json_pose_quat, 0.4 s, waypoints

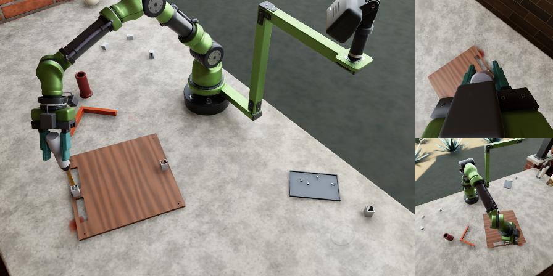R 574 107 201, 37 44 -82, 76 -65 0, 39. Camera 659 857 970, -41 -54 -74, -79 61 0
{"arm": {"position": [0.574, 0.107, 0.201], "rotation": [0.127, -0.865, -0.401, -0.275], "gripper": 0.039}}

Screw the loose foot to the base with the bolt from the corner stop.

{"arm": {"position": [0.574, 0.106, 0.180], "rotation": [0.126, -0.865, -0.401, -0.274], "gripper": 0.029}}
